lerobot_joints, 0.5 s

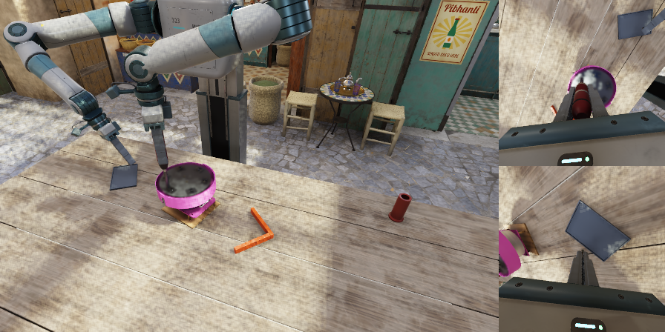R joints 82 49 -120 121 -100 38 98, 436 -148 62, -8 45 -89, -49 -79 -36, 3. L joints 105 30 -113 105 -81 72 16, 584 130 247, -1 -1 -100, -82 -57 1, 30. Torso joints 762. Base. Camera 1125 577 698, -76 -26 -59, -33 94 2
{"right_j1.pos": 82.3, "right_j2.pos": 49.1, "right_j3.pos": -120.0, "right_j4.pos": 120.7, "right_j5.pos": -100.3, "right_j6.pos": 38.2, "right_j7.pos": 98.2, "right_grip.pos": 2, "left_j1.pos": 105.2, "left_j2.pos": 29.9, "left_j3.pos": -112.9, "left_j4.pos": 105.1, "left_j5.pos": -80.5, "left_j6.pos": 71.6, "left_j7.pos": 16.1, "left_grip.pos": 23, "t1.pos": 761.9, "forward.pos": 0.0, "left.pos": 0.0, "turn_left.pos": 0.0}

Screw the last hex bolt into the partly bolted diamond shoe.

{"right_j1.pos": 71.7, "right_j2.pos": 54.2, "right_j3.pos": -107.5, "right_j4.pos": 114.7, "right_j5.pos": -76.0, "right_j6.pos": 29.2, "right_j7.pos": 29.3, "right_grip.pos": 4, "left_j1.pos": 105.1, "left_j2.pos": 29.8, "left_j3.pos": -113.1, "left_j4.pos": 105.1, "left_j5.pos": -80.6, "left_j6.pos": 71.7, "left_j7.pos": 16.2, "left_grip.pos": 15, "t1.pos": 760.8, "forward.pos": 0.0, "left.pos": -0.2, "turn_left.pos": 0.0}
